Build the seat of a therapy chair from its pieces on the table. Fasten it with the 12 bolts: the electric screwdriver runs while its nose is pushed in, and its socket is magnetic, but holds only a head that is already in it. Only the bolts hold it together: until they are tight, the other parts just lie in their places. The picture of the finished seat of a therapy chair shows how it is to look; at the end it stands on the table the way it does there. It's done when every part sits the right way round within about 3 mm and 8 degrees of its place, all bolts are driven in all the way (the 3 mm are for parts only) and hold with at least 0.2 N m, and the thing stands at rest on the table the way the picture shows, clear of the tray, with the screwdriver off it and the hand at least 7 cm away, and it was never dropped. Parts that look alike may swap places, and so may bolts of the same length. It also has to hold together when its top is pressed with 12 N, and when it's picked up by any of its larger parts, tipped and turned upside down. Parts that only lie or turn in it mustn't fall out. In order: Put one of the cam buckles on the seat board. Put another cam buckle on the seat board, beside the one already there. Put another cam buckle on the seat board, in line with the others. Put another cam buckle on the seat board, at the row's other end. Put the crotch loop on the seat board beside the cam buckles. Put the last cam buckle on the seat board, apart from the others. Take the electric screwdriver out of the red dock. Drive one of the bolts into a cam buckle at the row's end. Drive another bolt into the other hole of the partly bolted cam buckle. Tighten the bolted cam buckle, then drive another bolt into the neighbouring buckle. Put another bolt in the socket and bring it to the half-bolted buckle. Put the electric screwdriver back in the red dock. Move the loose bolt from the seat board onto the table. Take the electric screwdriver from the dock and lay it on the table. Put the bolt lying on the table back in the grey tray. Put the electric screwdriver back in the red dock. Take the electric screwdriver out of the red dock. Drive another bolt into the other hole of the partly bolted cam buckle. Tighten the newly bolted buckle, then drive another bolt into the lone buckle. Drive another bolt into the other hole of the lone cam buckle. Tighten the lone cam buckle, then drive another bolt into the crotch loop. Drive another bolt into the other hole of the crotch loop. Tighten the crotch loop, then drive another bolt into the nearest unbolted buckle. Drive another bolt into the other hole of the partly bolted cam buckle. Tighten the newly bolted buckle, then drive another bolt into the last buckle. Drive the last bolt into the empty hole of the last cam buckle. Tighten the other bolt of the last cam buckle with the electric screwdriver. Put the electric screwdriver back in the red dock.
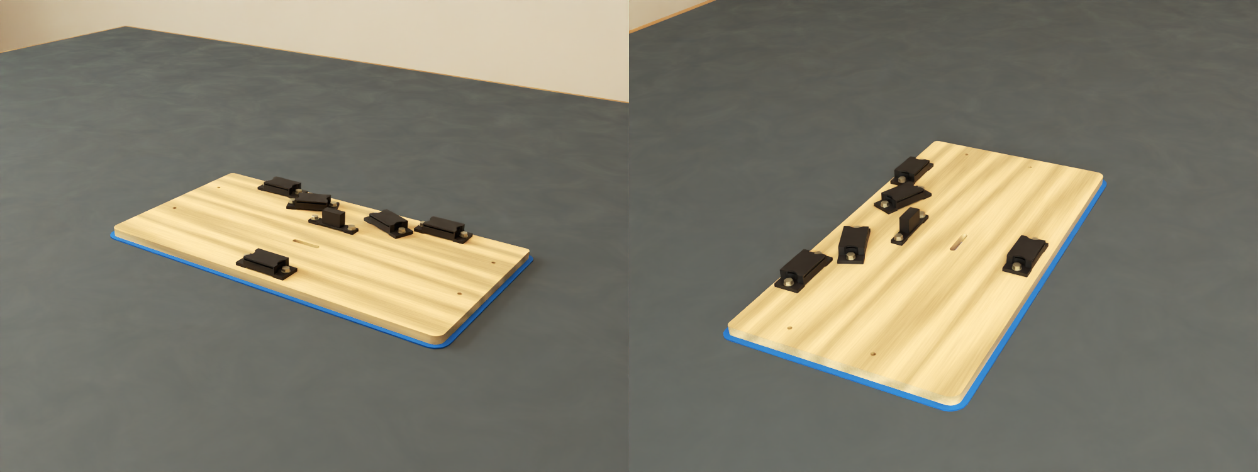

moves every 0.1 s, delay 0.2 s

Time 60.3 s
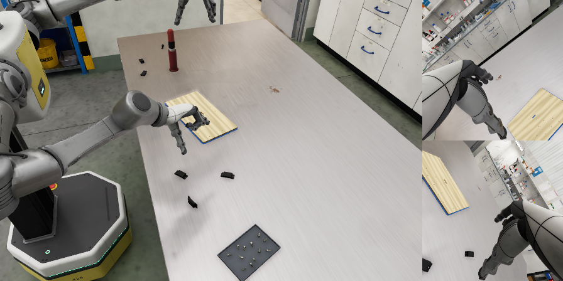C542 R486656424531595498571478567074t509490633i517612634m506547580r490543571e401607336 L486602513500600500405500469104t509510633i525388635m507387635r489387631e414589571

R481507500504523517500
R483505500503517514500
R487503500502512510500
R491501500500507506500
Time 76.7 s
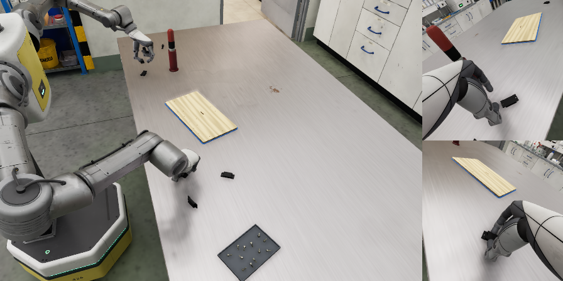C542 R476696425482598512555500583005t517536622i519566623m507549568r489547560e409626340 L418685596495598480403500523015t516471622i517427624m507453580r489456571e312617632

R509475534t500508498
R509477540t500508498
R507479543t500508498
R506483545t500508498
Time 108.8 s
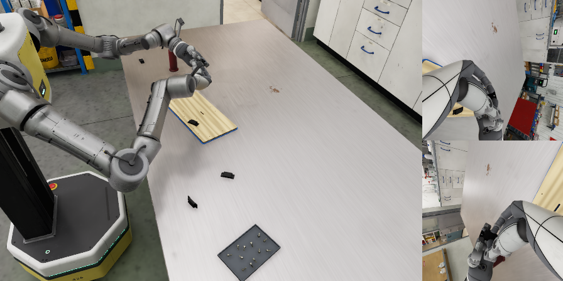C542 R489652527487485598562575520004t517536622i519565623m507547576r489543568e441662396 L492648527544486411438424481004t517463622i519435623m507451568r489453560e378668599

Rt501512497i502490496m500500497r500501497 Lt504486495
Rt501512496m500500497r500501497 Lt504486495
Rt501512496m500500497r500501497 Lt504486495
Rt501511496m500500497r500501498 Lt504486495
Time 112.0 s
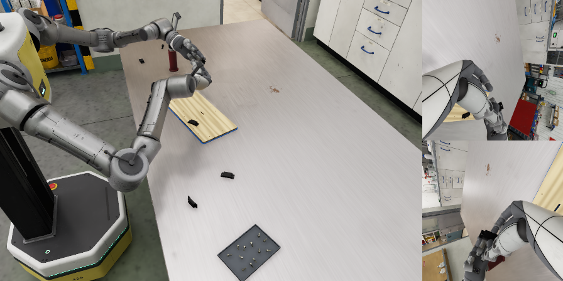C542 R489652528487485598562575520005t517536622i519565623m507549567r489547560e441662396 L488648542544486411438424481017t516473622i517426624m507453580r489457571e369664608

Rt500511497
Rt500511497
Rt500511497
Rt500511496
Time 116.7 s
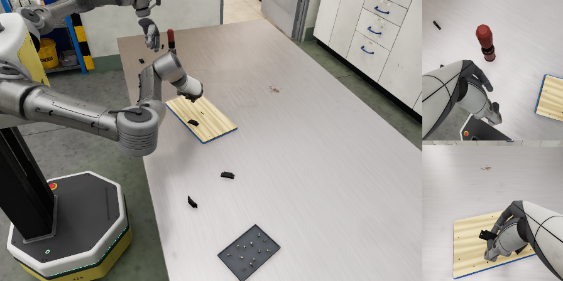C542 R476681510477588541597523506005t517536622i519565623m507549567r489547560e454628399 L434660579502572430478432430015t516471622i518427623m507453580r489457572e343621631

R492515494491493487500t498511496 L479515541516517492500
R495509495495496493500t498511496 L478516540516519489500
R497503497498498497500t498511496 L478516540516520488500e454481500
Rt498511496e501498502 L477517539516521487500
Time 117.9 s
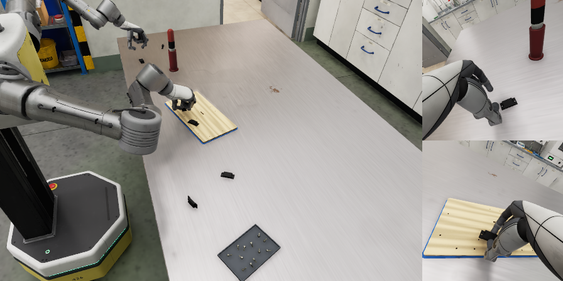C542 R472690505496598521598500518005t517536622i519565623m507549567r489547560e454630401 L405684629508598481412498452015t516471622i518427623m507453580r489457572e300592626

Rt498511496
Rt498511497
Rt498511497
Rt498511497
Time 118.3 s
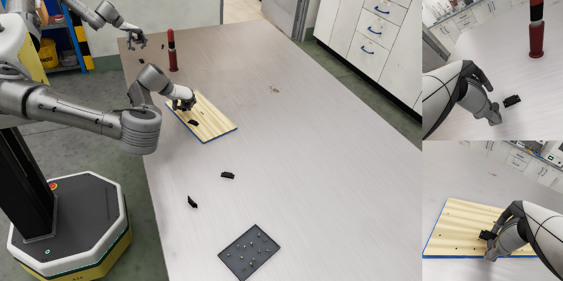C542 R472690506496598521598500518005t517536622i519565623m507549567r489547560e454630401 L405685630509598482412500453015t516471622i518427623m507453580r489457572e300592626

Rt498511496
Rt498511496
Rt497511496
Rt497511496
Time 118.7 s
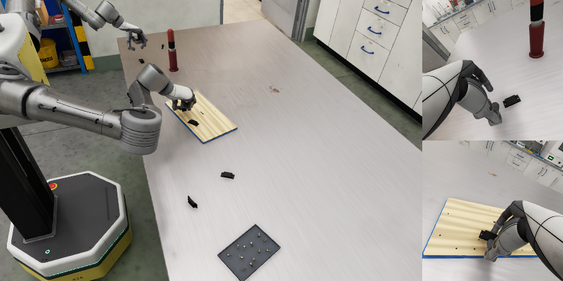C542 R472690506496598521598500518005t517536622i519565623m507549567r489547560e454630401 L405685630509598481412499452015t516471622i518427623m507453580r489457572e300592626

Rt497511496
Rt497511496
Rt497511497
Rt497511497
Rt497511497
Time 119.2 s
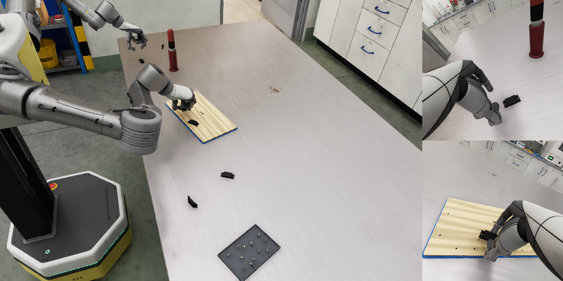C542 R472690506496598521598500518005t517536622i519565623m507549567r489547560e454630401 L405685630509598481412499452015t516471622i518427623m507453580r489457572e300592626

Rt497511496
Rt497511496
Rt497511496
Rt497511496
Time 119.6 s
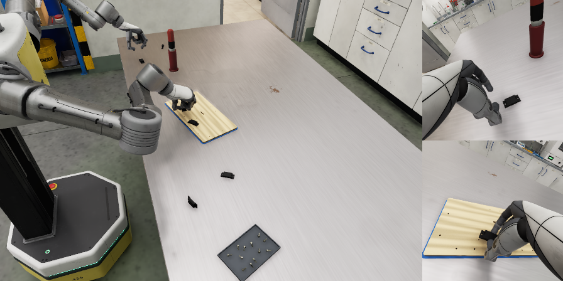C542 R472690506496598521598500518005t517536622i519565623m507549567r489547560e454630401 L405685630509598481412499452015t516471622i518427623m507453580r489457572e300592626

Rt497511496
Rt497511496
Rt497511496
Rt497511497
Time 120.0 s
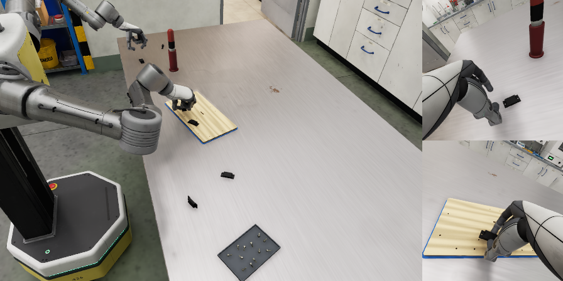C542 R472690506496598521598500518005t517536622i519565623m507549567r489547560e454630401 L405685630509598481412499452015t516471622i518427623m507453580r489457572e300592626

Rt497511497
Rt497511497
Rt497511496
Rt497511496
Rt497511496
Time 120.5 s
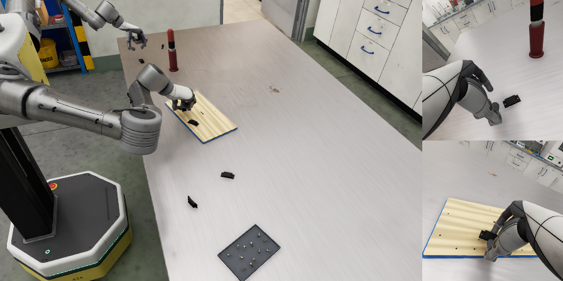C542 R472690506496598521598500518005t517536622i519565623m507549567r489547560e454630401 L405685630509598481412499452015t516471622i518427623m507453580r489457572e300592626

Rt497511496
Rt497511496
Rt497511496
Rt497511496
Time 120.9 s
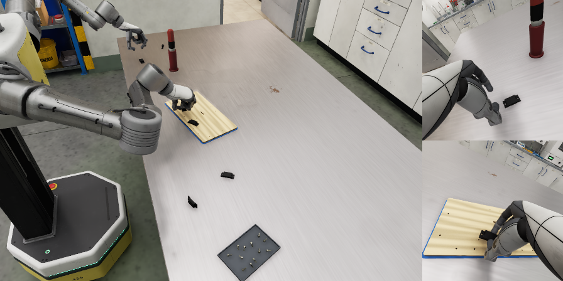C542 R472690506496598521598500518005t517536622i519565623m507549567r489547560e454630401 L405685630509598481412499452015t516471622i518427623m507453580r489457572e300592626

Rt497511497
Rt497511497
Rt497511497
Rt497511496
Rt497511496
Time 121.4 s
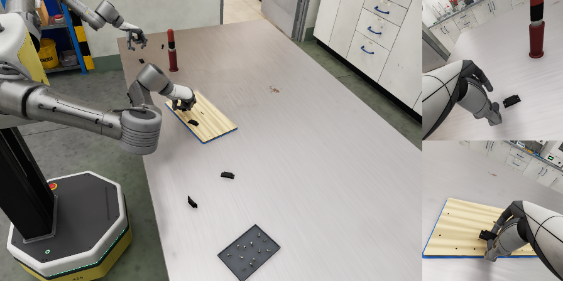C542 R472690506496598521598500518005t517536622i519565623m507549567r489547560e454630401 L405685630509598481412499452015t516471622i518427623m507453580r489457572e300592626

R499500499t497511496
R498505499500502500500t496511496
R498510499500504500500t496511496
R498512499500505500500t496511496
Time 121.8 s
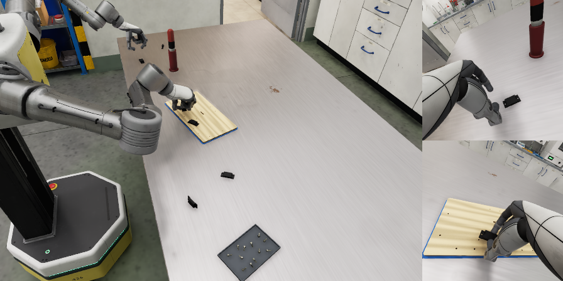C542 R472690506496598521598500517005t517536622i519565623m507549567r489547560e454631402 L405685630509598481412499452015t516471622i518427623m507453580r489457572e300592626

R498512499500504500500t496511496
R499509499t496511496
R499504499t496511496
R499501499t496511497
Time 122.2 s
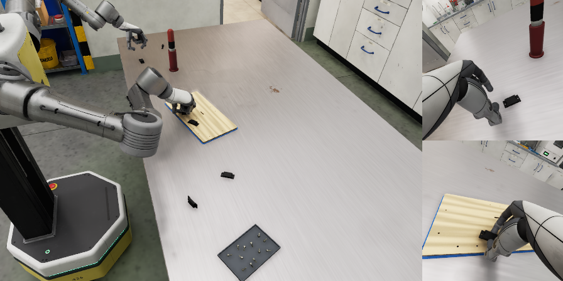C542 R472695506497598521599501511005t517536622i519565623m507549567r489547560e454635403 L405685630509598481412499452015t516471622i518427623m507453580r489457572e300592626

Rt496511497
Rt496511496
Rt496511496
Rt496511496
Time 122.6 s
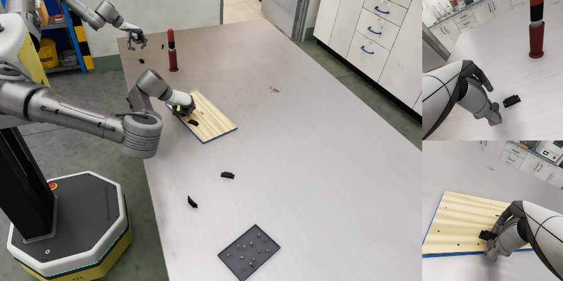C542 R472696506497598521599501511005t517536622i519565623m507549567r489547560e454636403 L405685630509598481412499452015t516471622i518427623m507453580r489457572e300592626

Rt496511496
Rt496511496
Rt496511496
Rt498506499i501494498
Rt500500501i500499500
Rt500499500i500501500
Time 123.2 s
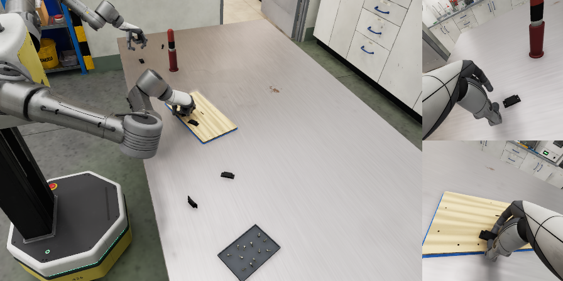C542 R472696506497598521599501511005t517536622i519565623m507549567r489547560e454636403 L405685630509598481412499452015t516471622i518427623m507453580r489457572e300592626

hold
Rt500499499i500501499
Rt500499500i500502500m500500501r500499501
Rt499495500i499506500m500499505r500498504
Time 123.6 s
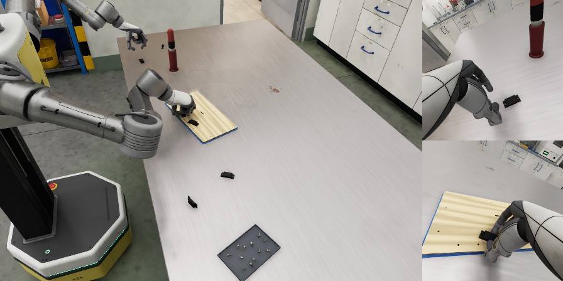C542 R472696506497598521599501511007t517534622i518566623m507549567r489547560e454636403 L405685630509598481412499452015t516471622i518427623m507453580r489457572e300592626

Rt499495500i499506500m500498508r500497507
Rt499495500m500498508r500497507
Rm500500506r500499506
R500498499m500500505r500500504
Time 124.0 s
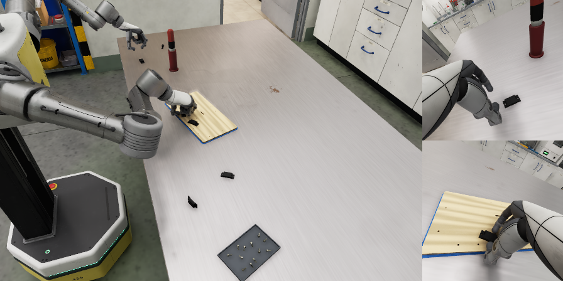C542 R472696506497598521599501511014t516529622i518573623m507547575r489544567e454636403 L405685630509598481412499452015t516471622i518427623m507453580r489457572e300592626

R500496499
R499491498
R499486496r500500501
R499482493e501486495
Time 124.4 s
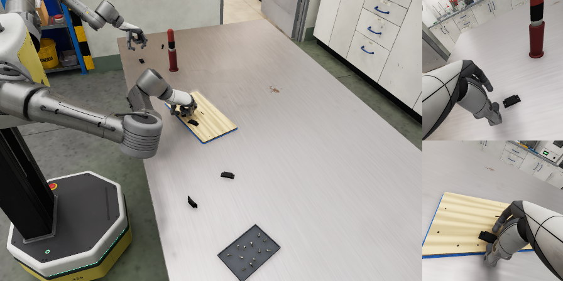C542 R472695505497598521599501511016t516528622i518573623m507547580r489544571e454635403 L405685630509598481412499452015t516471622i518427623m507453580r489457572e300592626

R500479490
R501481489
R500487491
R501492494
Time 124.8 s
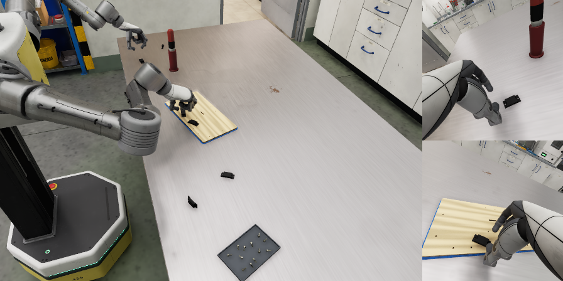C542 R472687502497598522599500511016t516528622i518573623m507547580r489544571e454629399 L405685630509598481412499453015t516471622i518427623m507453580r489457572e300592626

hold
hold
hold
hold
hold
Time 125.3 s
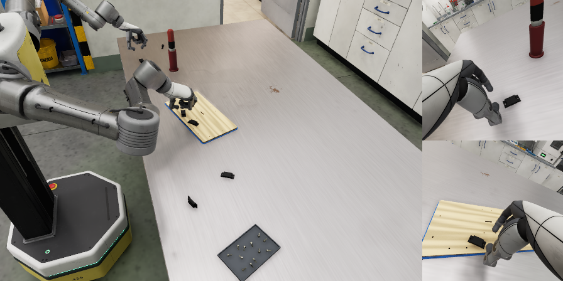C542 R472685501497598521599501511016t516528622i518573623m507547580r489544571e454628398 L405685630509598481412499452015t516471622i518427623m507453580r489457572e300592626

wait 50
R503498495500498500500t500502500i500498500
R508496490500496500500t500506499i501495499m500500498r500500498
R517492481500492500500t500500501i500500501m500500499r500500499
R525488473500487500500t500499500m500500501r500500501e490479466
R530486465501484500500i499503501r500500501
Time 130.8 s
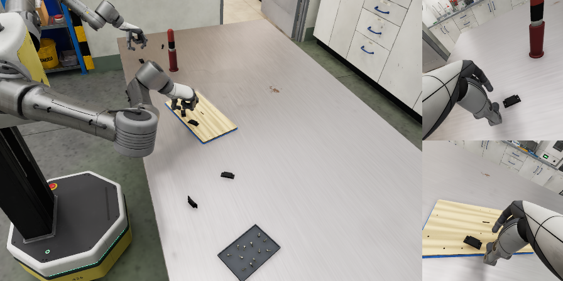C542 R476684497496598520598501518011t517531622i518570623m507547578r489544570e452625392 L405685630509598481412499453015t516471622i518427623m507453580r489457572e300592626

R530486460501483500500t500499500r500500501
R527487457501482500500e480472463
R525491455500482500500
R523494453500481500500
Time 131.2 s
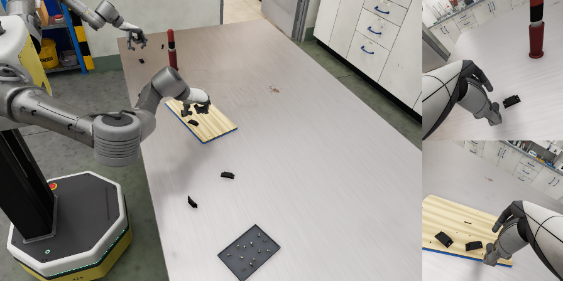C542 R489679481490598519591501543015t516529622i517573624m507547580r489544571e445614375 L405685629509598481412499452015t516471622i518427623m507453580r489457572e300592625

R522497453501481500500
R522499453501482500500
R522500453500482500500
R522502453499481500500
